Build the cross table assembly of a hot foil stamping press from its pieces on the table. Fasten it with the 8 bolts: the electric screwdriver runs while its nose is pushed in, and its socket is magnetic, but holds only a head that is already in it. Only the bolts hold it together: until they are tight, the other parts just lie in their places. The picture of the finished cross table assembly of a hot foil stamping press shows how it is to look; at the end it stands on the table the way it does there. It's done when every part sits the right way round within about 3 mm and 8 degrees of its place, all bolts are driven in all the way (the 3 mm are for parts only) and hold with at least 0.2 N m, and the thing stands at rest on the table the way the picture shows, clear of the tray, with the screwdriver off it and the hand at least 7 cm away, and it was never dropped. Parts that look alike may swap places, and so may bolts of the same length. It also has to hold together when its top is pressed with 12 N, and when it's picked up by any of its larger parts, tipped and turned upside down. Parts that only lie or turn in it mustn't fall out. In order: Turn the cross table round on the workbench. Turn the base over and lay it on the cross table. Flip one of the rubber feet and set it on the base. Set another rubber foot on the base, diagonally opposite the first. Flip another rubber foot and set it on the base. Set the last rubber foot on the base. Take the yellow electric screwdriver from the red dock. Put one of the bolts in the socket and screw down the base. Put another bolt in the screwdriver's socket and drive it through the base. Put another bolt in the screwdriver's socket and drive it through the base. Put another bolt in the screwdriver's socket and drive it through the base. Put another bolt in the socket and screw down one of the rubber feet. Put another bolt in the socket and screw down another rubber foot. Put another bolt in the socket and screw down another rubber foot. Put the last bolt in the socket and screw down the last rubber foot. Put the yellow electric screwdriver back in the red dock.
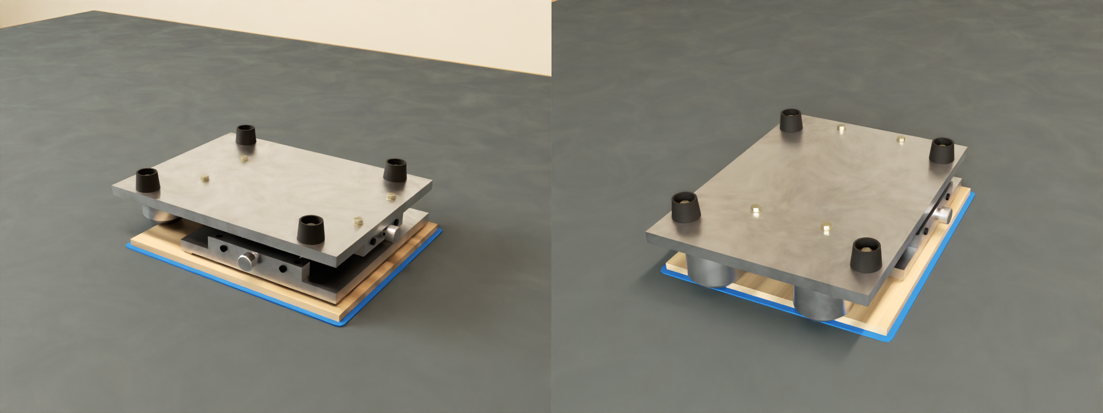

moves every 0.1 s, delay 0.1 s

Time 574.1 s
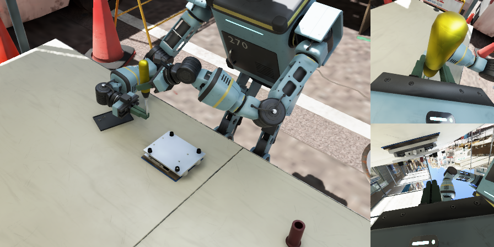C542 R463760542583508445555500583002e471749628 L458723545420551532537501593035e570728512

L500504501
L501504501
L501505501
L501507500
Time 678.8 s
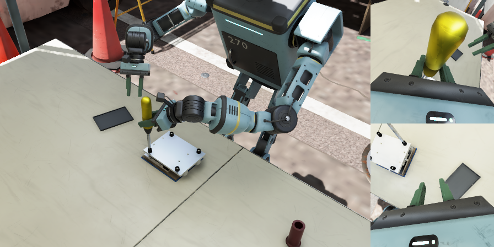C542 R449753566495582443401501511034e459739668 L461739514420551532537501593035e580732508

L500501500
L500502501
L500504501
L500505501
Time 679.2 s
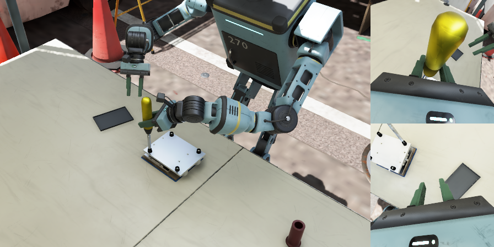C542 R449753566495582443401501511034e459739668 L462739514420551532537501593035e580732508

L500506501
L500506501
L500507501
hold
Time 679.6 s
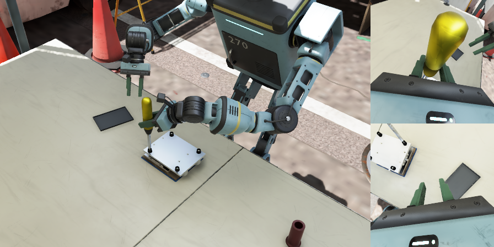C542 R449753566495582443401501511034e459739668 L462740514420551531537501593035e580732508

hold
hold
hold
hold
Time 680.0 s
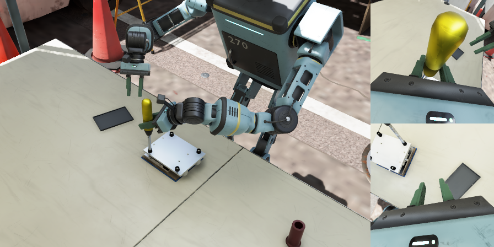C542 R449753566495582443401501511034e459739668 L462742514420551531537501593035e580733508

hold
L500502500
L500503500500500500500
L500504500
L499505500500500499500
hold
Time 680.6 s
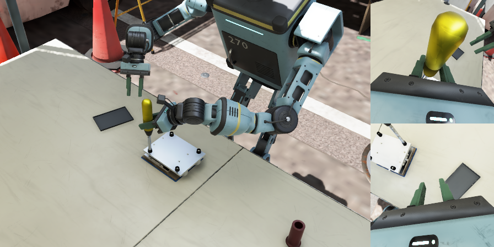C542 R449753566495582443401501511034e459739668 L462742514420551531537501593035e580733508

L500504500
hold
hold
hold
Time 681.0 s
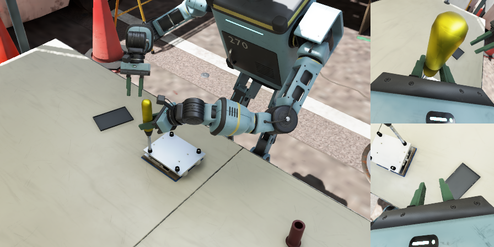C542 R449753566495582443401501511034e459739668 L462742514420551531537501593035e580733508

hold
hold
L500504500
L500505500
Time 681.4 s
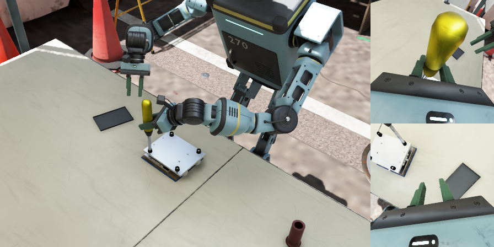C542 R449753566495582443401501511034e459739668 L462742514420551531537501593035e580733508

hold
hold
L500505500
hold
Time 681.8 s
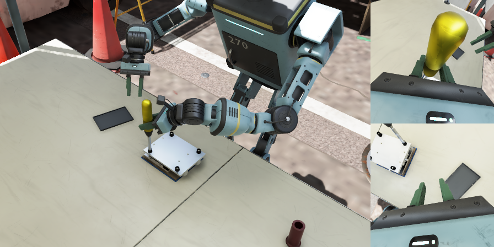C542 R449753566495582443401501511034e459739668 L462743514420551531537501593035e580733508

hold
L500505500
hold
hold
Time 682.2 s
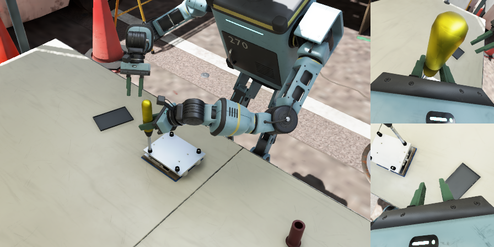C542 R449753566495582443401501511034e459739668 L462743514420551531537501593035e580733508

L500505500
L500506500
hold
hold
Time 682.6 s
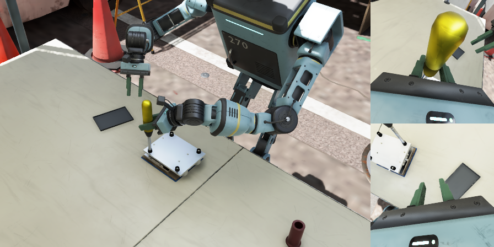C542 R449753566495582443401501511034e459739668 L462743514420551531537501593035e580733508

hold
hold
hold
L500506500
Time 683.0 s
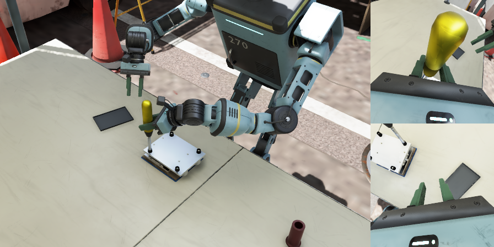C542 R449753566495582443401501511034e459739668 L462743514420551531537501593035e580733508

hold
hold
hold
hold
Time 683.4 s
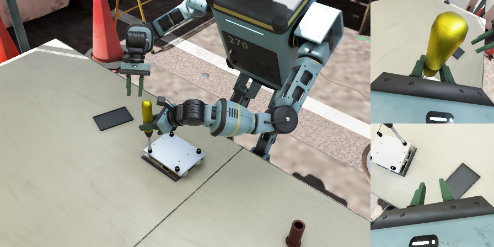C542 R449753566495582443401501511034e459739668 L462743514420551531537501593035e580733508

hold
hold
hold
L500506500
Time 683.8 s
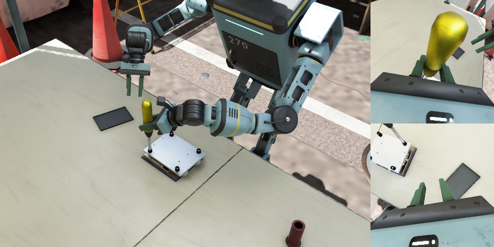C542 R449753566495582443401501511034e459739668 L462743514420551531537501593035e580733508

hold
hold
hold
hold
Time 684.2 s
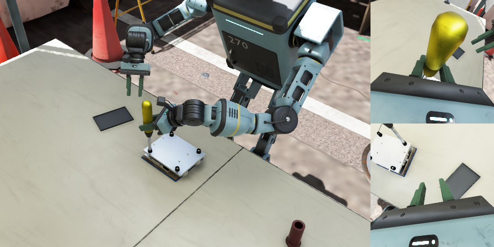C542 R449753566495582443401501511034e459739668 L462744514420551531537501593035e580733508

hold
hold
hold
hold
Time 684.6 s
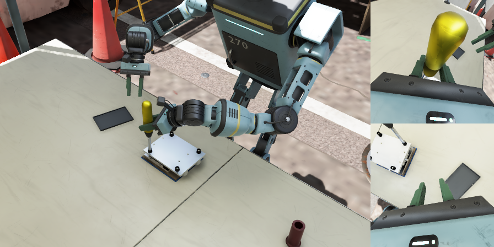C542 R449753566495582443401501511034e459739668 L462744514420551531537501593035e580733508

L500506500
hold
hold
hold
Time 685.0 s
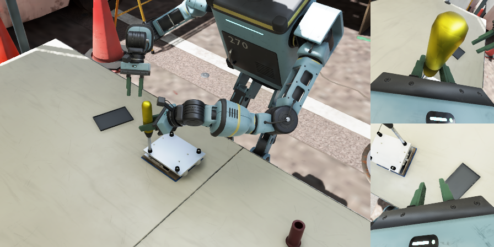C542 R449753566495582443401501511034e459739668 L462744514420551531536501593035e581734509

hold
hold
hold
hold
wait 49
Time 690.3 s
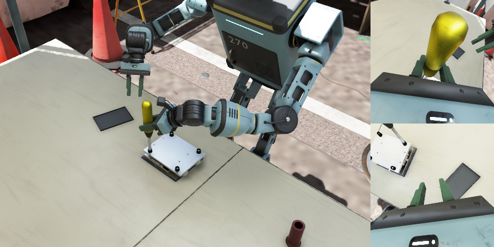C542 R449753566495582443401501511034e459739668 L462744514420551531537501593035e581733509

hold
hold
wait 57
L499504500
L499502500
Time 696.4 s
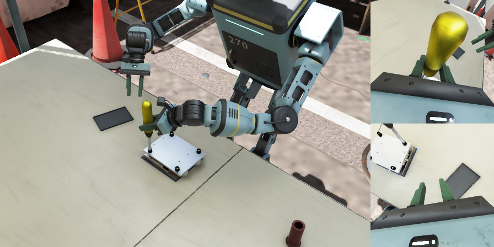C542 R449753566495582443401501511034e459739668 L462744514420551531537501593035e581733509

L499497500
L500491500
L504485498
L509476494500499501500
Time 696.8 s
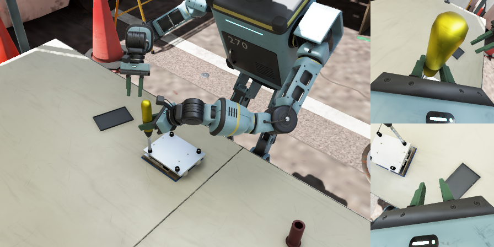C542 R448753565495582443401501511034e459739668 L462741514420551532537501593035e580732508

L519478486500498500500
L526484480500497500500
L532491473500496500500
L536496470500495500500
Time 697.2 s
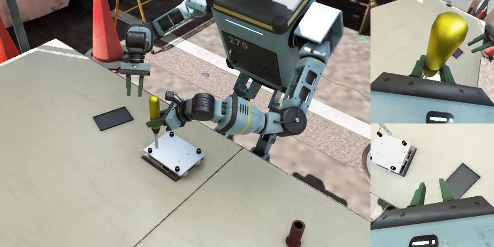C542 R449753566495582443401501511034e459739668 L470734507419551528533501594035e586731503

L540496467500495500500
L542495467500495500500
L544495466500495500500
L545498468501495500500
